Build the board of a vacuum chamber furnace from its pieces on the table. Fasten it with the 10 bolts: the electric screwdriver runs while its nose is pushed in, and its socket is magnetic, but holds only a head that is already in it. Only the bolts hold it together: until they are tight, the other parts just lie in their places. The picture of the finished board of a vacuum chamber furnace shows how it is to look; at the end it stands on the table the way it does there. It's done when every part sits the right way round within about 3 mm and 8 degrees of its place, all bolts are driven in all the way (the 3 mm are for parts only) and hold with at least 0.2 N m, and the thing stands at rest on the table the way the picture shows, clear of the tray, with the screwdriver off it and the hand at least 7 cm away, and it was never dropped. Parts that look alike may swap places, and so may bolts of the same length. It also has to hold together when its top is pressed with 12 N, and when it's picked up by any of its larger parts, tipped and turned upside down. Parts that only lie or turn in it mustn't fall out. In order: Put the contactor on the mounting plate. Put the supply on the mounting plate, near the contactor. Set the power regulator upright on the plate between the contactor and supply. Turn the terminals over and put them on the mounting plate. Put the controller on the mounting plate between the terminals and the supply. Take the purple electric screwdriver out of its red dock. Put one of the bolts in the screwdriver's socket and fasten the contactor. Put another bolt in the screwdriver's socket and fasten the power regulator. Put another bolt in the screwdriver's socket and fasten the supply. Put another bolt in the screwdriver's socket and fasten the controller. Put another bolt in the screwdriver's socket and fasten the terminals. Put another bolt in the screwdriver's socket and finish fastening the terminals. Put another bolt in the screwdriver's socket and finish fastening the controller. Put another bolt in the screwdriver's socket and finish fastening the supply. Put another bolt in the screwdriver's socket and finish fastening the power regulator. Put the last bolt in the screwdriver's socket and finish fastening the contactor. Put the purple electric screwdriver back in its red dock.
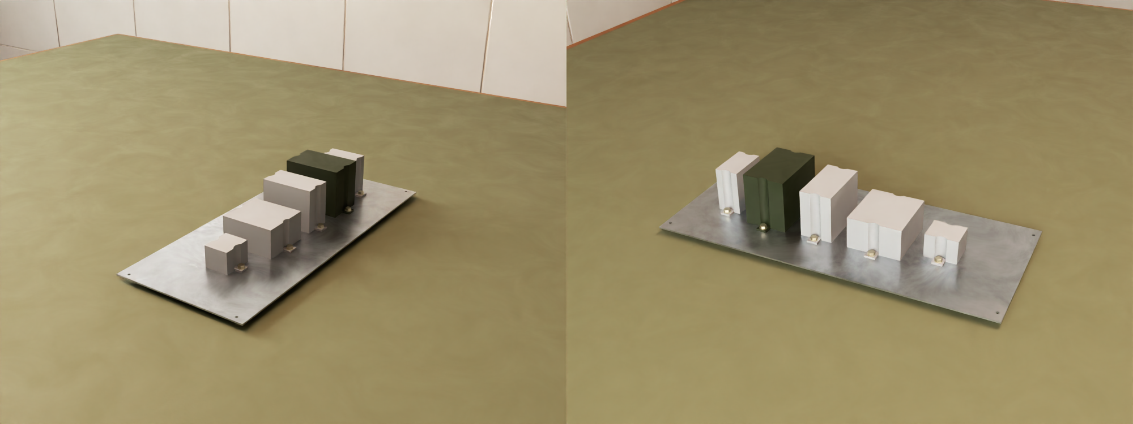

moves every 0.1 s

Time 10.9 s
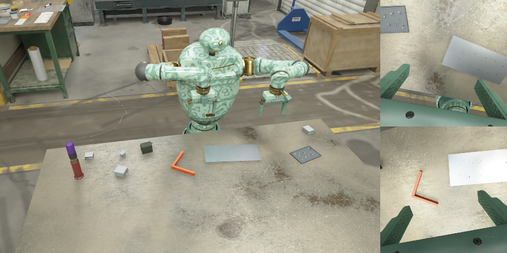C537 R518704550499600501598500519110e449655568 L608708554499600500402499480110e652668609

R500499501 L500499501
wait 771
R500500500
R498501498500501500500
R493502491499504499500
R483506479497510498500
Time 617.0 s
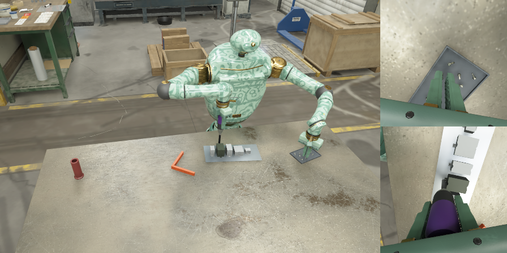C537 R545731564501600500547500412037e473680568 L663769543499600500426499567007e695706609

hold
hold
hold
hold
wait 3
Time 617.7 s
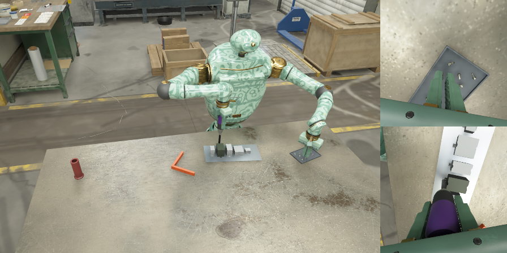C537 R545731564501600500547500412037e473680568 L663769543499600500426499567007e695706609

hold
hold
hold
hold
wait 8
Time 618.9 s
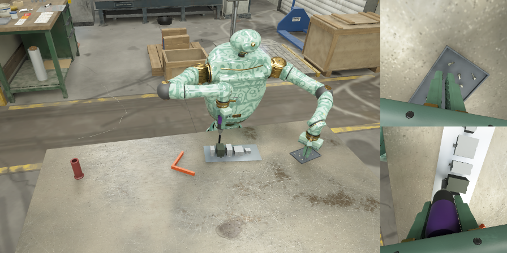C537 R545731564501600500547500412037e473680568 L663769543499600500426499567007e695706609

hold
hold
hold
hold
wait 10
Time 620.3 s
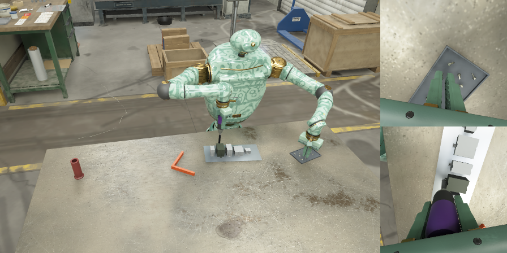C537 R545731564501600500547500412037e473680568 L663769543499600500426499567007e695706609

hold
hold
hold
hold
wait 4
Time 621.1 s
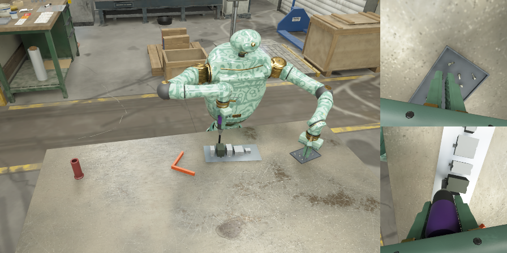C537 R545731564501600500547500412037e473680568 L663769543499600500426499567007e695706609

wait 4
R500499500 L500501500
R500500498 L500503500
R500501497 L500505500500499499500
R501501497 L500505500
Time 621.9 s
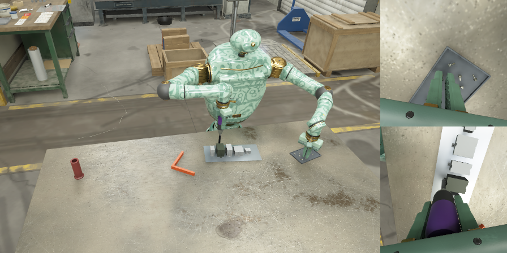C537 R545732563501600500547500412037e473680568 L663771543500600500426500567007e695707608

R501501498 L500505501
R500502499 L500505501
R499503500 L500505501
R499502501 L500505501
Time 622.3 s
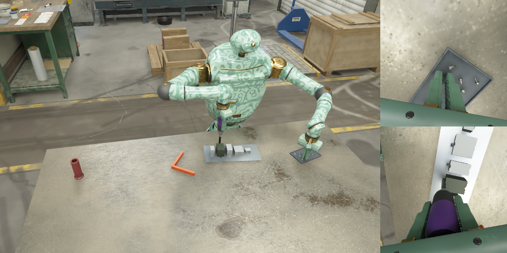C537 R545734562501600501547500412037e473681567 L663773543500600500425500567007e695708608

R499501501 L500504501
R500501500 L500502500
R500501500 L500501500
L500501500
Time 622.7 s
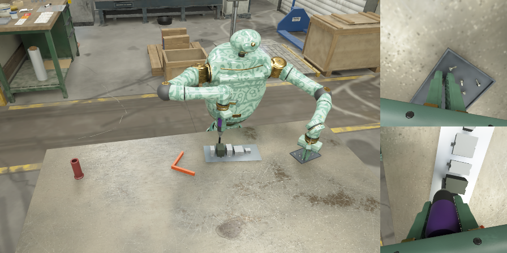C537 R545734562501600501547500412037e473681567 L663774543500600500425500567007e694709608

R500501501
R500501502
R501501503
R501501502
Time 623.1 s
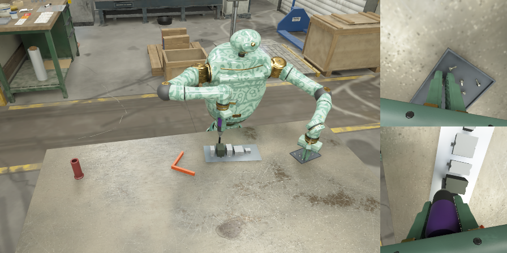C537 R545734562500600499547499412037e473681567 L663774543500600500425500567007e694709608

R501502500
hold
hold
hold
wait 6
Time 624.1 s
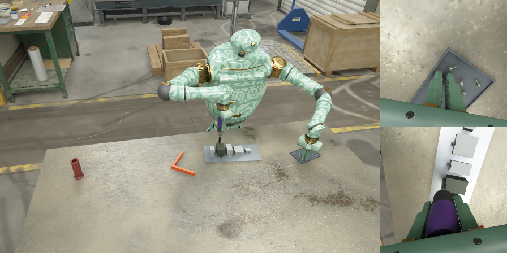C537 R545735562500600500547500412037e474681567 L663774543500600500425500567007e694709608

R500499501
R500497501
R500496501
R501495501
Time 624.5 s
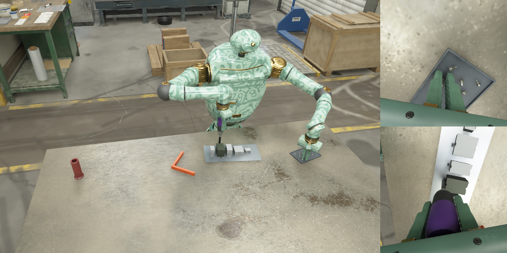C537 R545734562501600500547500412037e473681567 L663774543500600500425500567007e695709608

hold
R500497501
hold
hold
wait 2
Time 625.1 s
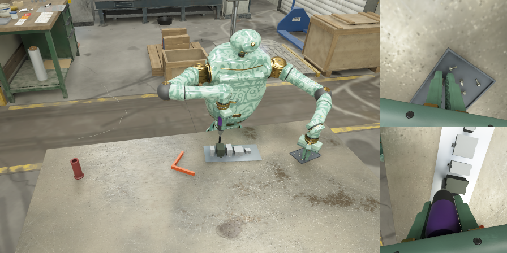C537 R545733562501600500547500412037e474681567 L663774543500600500425500567007e694709608

hold
hold
hold
hold
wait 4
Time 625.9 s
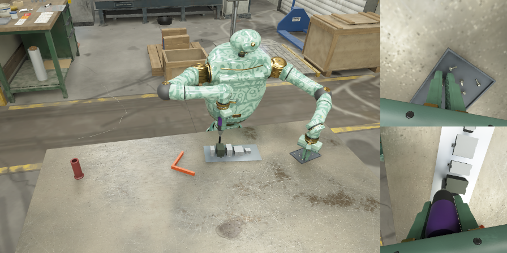C537 R545733562501600500547500412037e474681567 L663774543500600500425500567007e694709608

hold
hold
hold
hold
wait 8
